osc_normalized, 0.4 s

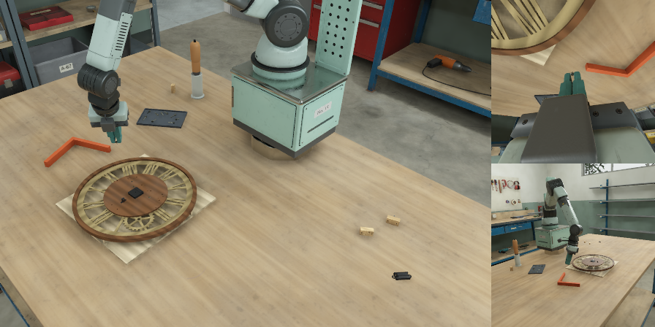R 401 -278 74, -19 -23 -95, 77 -64 0, 6. Camera 889 698 791, -57 -54 -62, -70 71 2

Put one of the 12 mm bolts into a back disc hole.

[0.224, 0.232, 0.027, 0.299, -0.201, 0.254, 1.00]
